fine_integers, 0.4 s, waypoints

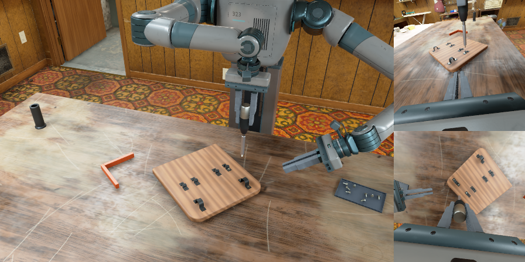R 535 82 238, 0 0 -100, 0 -100 0, 32. L 536 239 78, 20 -83 -51, -97 -24 1, 7. Base. Camera 1486 259 857, -77 -28 -57, -33 94 -1
53475,8221,23779,-31374,73,-32,3175,53633,23874,7824,18157,-14126,10232,742,0,0,0

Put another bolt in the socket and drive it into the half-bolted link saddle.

52908,2214,20811,-31436,65,68,2197,53558,27841,7810,15374,-18123,7136,871,-3,3,-4
